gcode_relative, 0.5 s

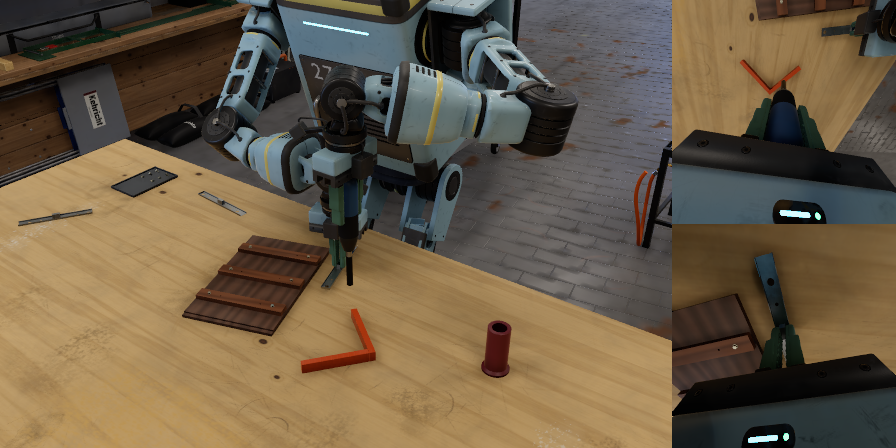R 294 121 24, -1 0 -100, -31 95 0, 7. L 450 270 259, 0 0 -100, -100 0 0, 35. Base. Camera 1262 930 836, -66 -56 -50, -63 78 -3

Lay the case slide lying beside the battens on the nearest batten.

T1 G91 G1 X-0.1 Y-0.2 Z14.2 A0.0 B0.0 C0.0 S0.0
T2 G91 G1 X0.0 Y0.0 Z0.0 A0.0 B0.0 C0.0 S0.4
